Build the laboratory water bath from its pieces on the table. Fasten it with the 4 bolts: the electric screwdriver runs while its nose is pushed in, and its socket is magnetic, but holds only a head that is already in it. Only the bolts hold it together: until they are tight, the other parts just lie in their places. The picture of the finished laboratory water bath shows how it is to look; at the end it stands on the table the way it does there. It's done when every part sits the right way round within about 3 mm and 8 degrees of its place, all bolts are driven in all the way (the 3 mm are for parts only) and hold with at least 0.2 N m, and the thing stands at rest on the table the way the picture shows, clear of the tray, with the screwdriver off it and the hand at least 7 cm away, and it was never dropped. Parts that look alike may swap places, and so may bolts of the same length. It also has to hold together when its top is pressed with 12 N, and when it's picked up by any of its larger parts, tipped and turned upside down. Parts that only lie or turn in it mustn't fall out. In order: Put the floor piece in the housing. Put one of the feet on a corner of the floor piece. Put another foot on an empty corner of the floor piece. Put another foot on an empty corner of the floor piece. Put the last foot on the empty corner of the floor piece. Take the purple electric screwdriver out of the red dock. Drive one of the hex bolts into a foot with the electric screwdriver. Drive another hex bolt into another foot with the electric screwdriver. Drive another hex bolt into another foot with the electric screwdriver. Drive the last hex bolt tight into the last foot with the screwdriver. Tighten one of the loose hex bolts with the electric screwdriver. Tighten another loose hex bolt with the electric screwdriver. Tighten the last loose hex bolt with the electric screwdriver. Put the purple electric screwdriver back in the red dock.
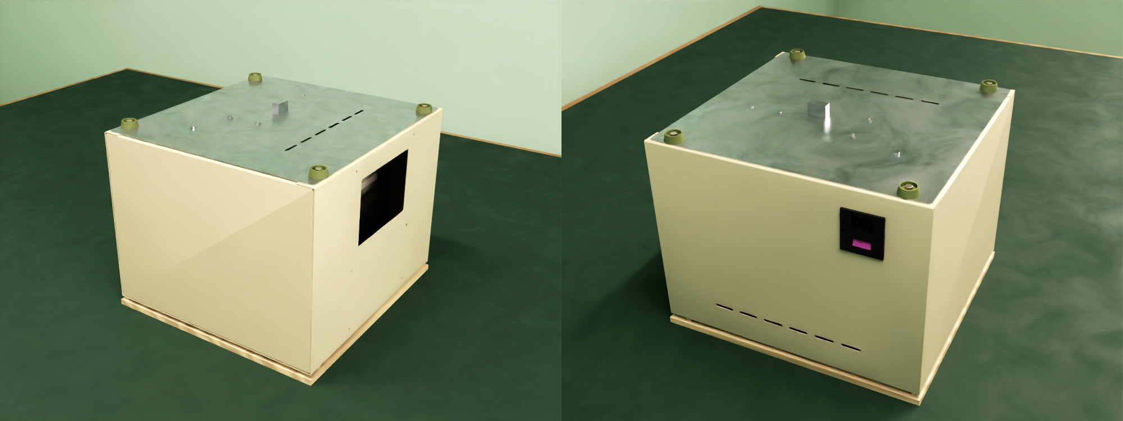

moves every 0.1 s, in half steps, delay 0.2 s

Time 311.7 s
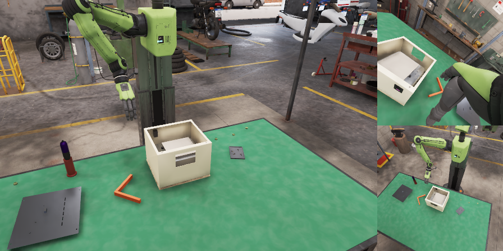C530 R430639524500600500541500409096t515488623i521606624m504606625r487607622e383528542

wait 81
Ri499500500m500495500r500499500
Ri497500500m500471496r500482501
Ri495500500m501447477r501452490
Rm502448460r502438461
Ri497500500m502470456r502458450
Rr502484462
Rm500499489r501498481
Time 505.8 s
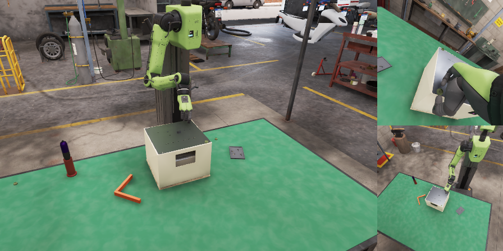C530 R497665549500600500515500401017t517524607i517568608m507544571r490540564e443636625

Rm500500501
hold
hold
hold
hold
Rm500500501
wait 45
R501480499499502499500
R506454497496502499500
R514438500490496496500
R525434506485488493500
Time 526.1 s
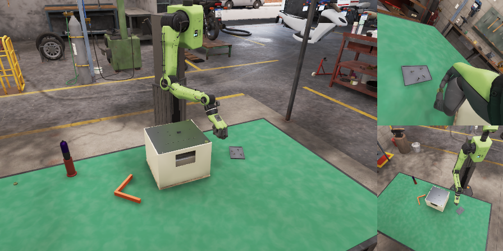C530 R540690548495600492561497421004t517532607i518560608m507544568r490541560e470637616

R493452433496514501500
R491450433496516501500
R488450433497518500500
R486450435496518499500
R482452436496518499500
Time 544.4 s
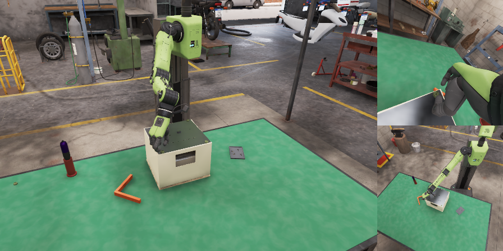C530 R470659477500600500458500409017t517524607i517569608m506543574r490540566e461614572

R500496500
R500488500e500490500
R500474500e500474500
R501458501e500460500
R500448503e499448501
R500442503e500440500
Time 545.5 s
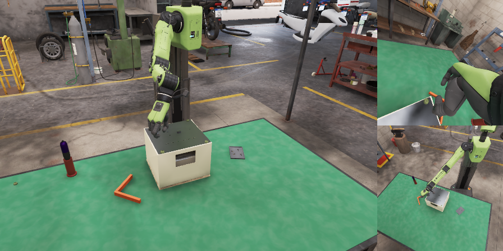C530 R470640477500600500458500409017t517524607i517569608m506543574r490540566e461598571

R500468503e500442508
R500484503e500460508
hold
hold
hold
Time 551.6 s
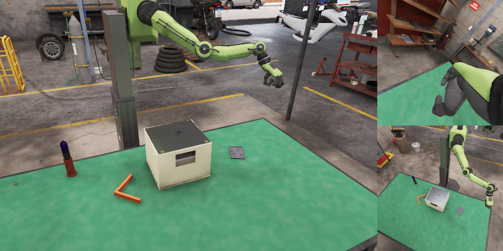C530 R605630579500600500576500435017t517524607i517569608m506543574r490540566e511585596

B426500500
B426500500
B426500500
B427500500
B428500500
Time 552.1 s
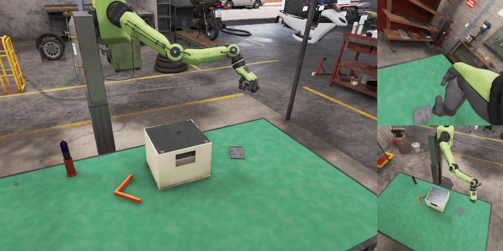C530 R568630562500600500576500435017t517524607i517569608m506543574r490540566e474585579

B430500500
B431500500
B433500500
B436500500
B439500500
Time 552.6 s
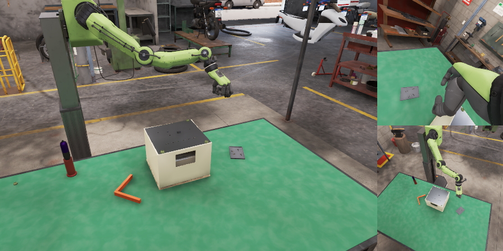C530 R533630546500600500576500435017t517524607i517569608m506543574r490540566e439585564

B442500500
B445500500
B449501500
B453501500
B458500501
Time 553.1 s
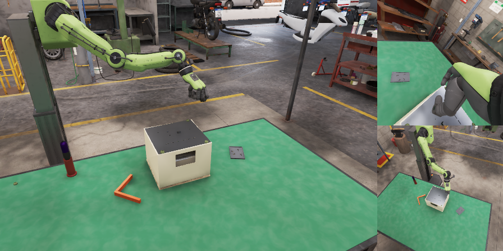C530 R504630533500600500576500434017t517524607i517569608m506543574r490540566e411585550

R501502507 B463500502
B467500501
R501502501 B471500500
R501500496 B477500500
B482500500
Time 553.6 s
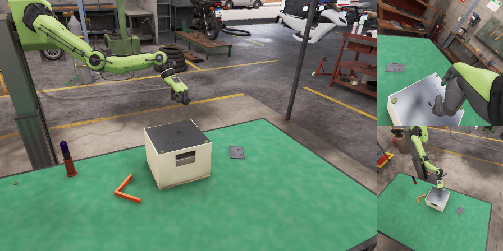C530 R486630526500600500576500435017t517524607i517569608m506543574r490540566e392586543

B488500500
B493500500
R500502500 B498500496
R496500484497504500500 B500500483
R488502453497510500500 B500500465
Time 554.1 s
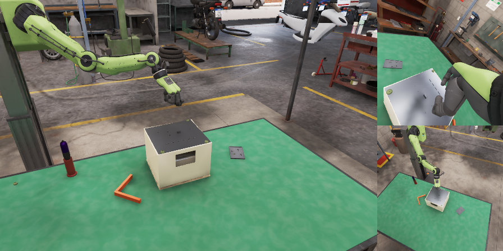C530 R481630523500600500576500435017t517524607i517569608m506543574r490540566e387585540

R478504423496516501500 B500500451
R474502422496514501500 B500500449
R485500456499508501500 B500500457
R503498511500498500500 B500500475
R525496562503490497500
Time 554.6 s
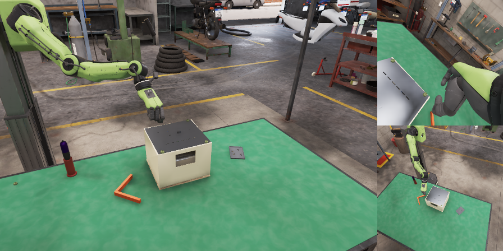C530 R460631478498600497556499417017t517524607i517569608m506543574r490540566e375584519

R535498581503484497500
R529496564504486499500
R514498531
R503500509501498499500
hold
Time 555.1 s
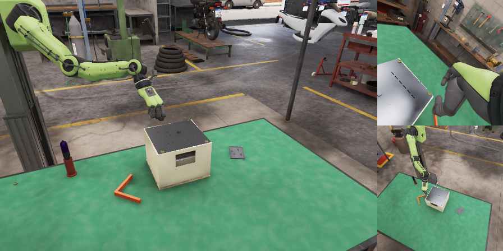C530 R465630490500600500563500422017t517524607i517569608m506543574r490540566e376585523

hold
hold
hold
hold
hold
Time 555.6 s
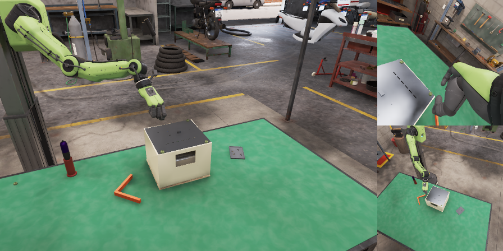C530 R465630491500600500563500422017t517524607i517569608m506543574r490540566e376586523

hold
hold
hold
hold
hold
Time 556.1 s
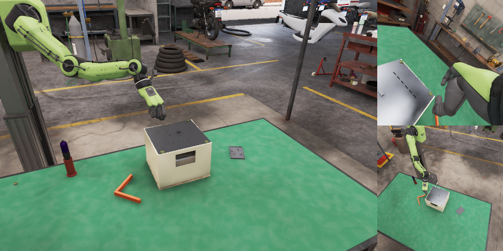C530 R465630490500600500563500422017t517524607i517569608m506543574r490540566e376586523

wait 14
R492506497499502499500
R473526487496508499500
R451544476494514497500
R434554470493518496500
R424560468493518496500
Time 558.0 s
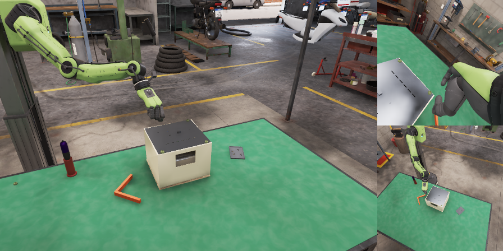C530 R463632489501600499561498421017t517524607i517569608m506543574r490540566e373588522

R418560468492516494500
R414558472492514494500
R414552475493512496500
R411550478494512497500
R410548479494510497500
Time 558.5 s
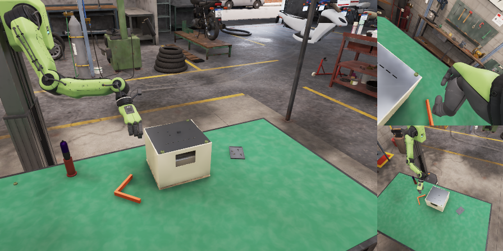C530 R442648480505599490548489413017t517524607i517569608m506543574r490540566e353600511

R407546479494508497500
R407544482496508499500
R407542485497508500500
R407540488499506499500
R404538488500506500500
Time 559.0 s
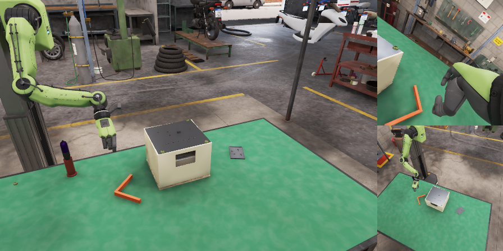C530 R417661474507599484539483410017t517524607i517569608m506543574r490540566e330601500

R403538489501506501500
R402536492501508501500
R402532495504508501500
R402530498504508501500
R401530499507510501500
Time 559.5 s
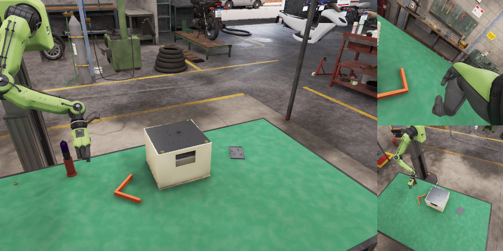C530 R390671471507598484533482407017t517524607i517569608m506543574r490540566e313594491

R400530503507512501500
R398530505508514503500
R401528508510514501500
R400528509510518501500
R401530511510520501500
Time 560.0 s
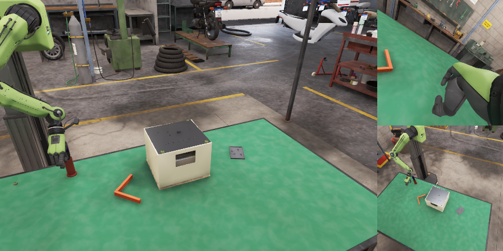C530 R360679471504599490522489403017t517524607i517569608m506543574r490540566e297585486

R399530515511522500500
R398530516508526500500
R398532516508528500500
R399534518508530500500
R399536520506532500500
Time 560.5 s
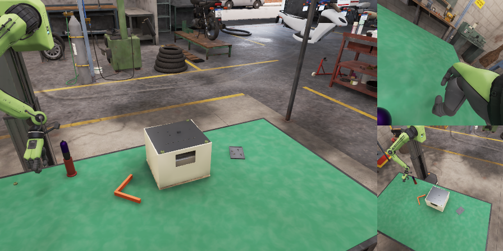C530 R333687474503600498501498400017t517524607i517569608m506543574r490540566e284583488

R401540522504534501500
R405540523503534503500
R411538523500534503500
R423534522499530504500
R440528519499524504500
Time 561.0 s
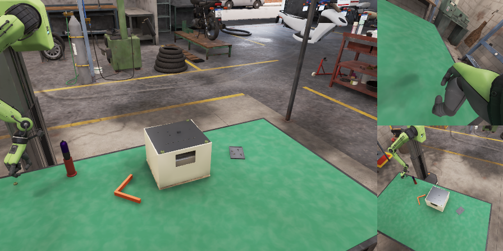C530 R306697480503600502470503405017t517524607i517569608m506543574r490540566e271588499

R456520515499516504500
R472512511500510503500
R484506507
hold
hold
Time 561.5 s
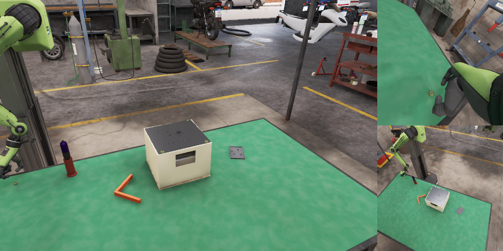C530 R294702484500600501455501411017t517524607i517569608m506543574r490540566e268592504

hold
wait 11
R503512494
R507536487500502500500
R509550486
R506546489500506500500
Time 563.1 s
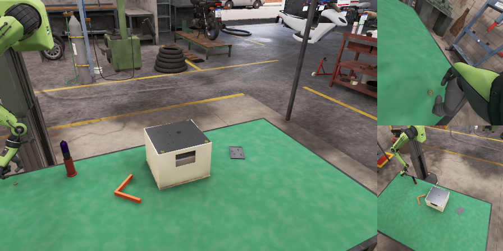C530 R293704483500600501454501411017t517524607i517569608m506543574r490540566e268593505

R503534494499506501500
R500524500499506501500
R500514500500506500500
R500506500
R500504500500500500500
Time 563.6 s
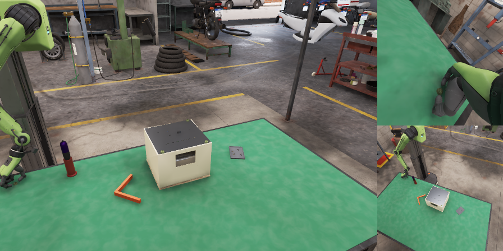C530 R294715481500600500450500414017t517524607i517569607m506543574r490540566e274603511

hold
Ri499500501
Rt501504500i500497501
Rt501505500i500496501
hold
Ri500496501
R503502500i500496501
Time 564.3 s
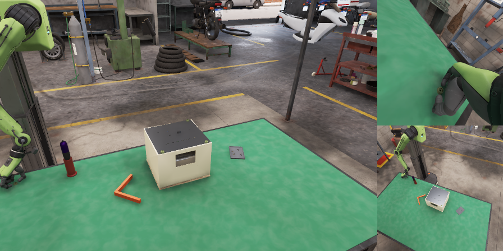C530 R294715481500600500449500414013t517527606i517567607m506543574r490540566e274603511

Rt500502501i500496501
Rt500503500i501496500
Rt500503500i501496501
Rt500503500i500496501
Rt500503500i500496501
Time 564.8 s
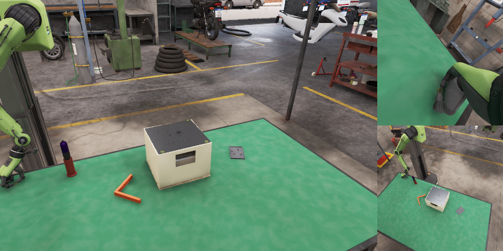C530 R294715481500600500449500414006t518531606i518561607m506543574r490540566e274603511

Rt500499500i499500500
Rt500501499i500498499m500500498r500500499
Rm500500497r500501498
Rt500502499m500500497r500500497
Rm500500497r500500497
Rm500500497r500501497
hold
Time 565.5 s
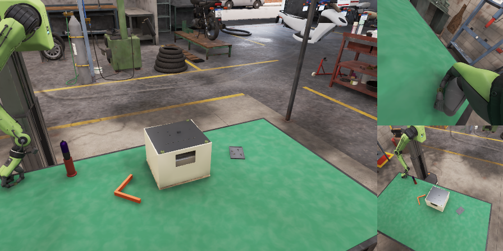C530 R294715481500600500449500414004t517532606i518560607m507544571r490540563e274603511

R501500501
R503496500m500500499
R501490499500498500500
R499488499
R499490501500498500500
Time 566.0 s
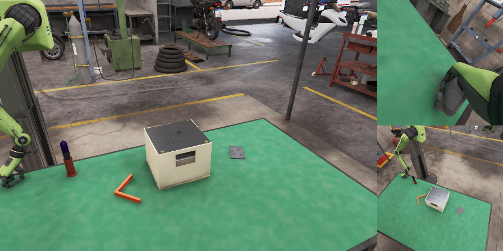C530 R295715481500600500449500414004t517533606i518560608m507544569r490542561e274602510

hold
hold
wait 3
Ri500497499
hold
hold
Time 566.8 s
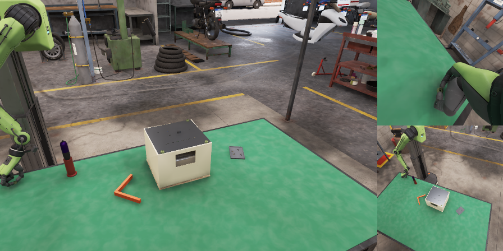C530 R295713481500600500451500413004t517533606i518560608m507544568r490542561e273601509

hold
Ri501497498
hold
hold
hold
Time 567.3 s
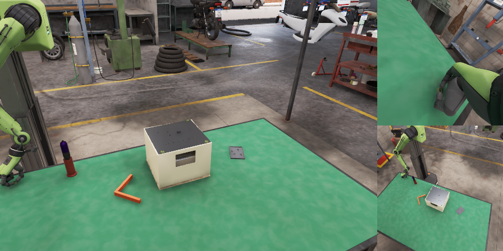C530 R295713481500600500451500413004t517533606i518560608m507544568r490542561e273601509

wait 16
R503498503
R515486516503492500500
R529472530507484501500
R541472544510482501500
R548478554511482500500
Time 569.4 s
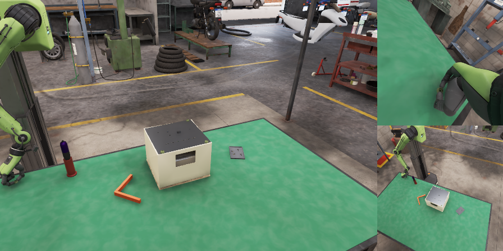C530 R296712482500600501453501412004t517533606i519560608m507544568r490542561e272600509

R549482558513482499500
R549484558513482499500
R550484560513482499500
R550484560513482499500
R549484558511482497500
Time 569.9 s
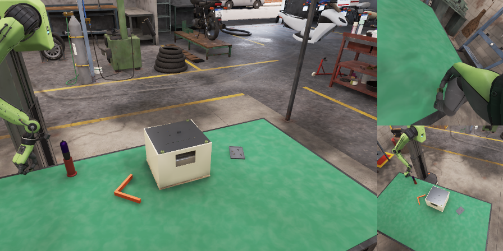C530 R310705498499599512470511405004t517533606i519560608m507544568r490542561e271599509

R550486557511484497500
R552484556511484497500
R553482554511482494500
R555480553511482494500
R556480551510482496500
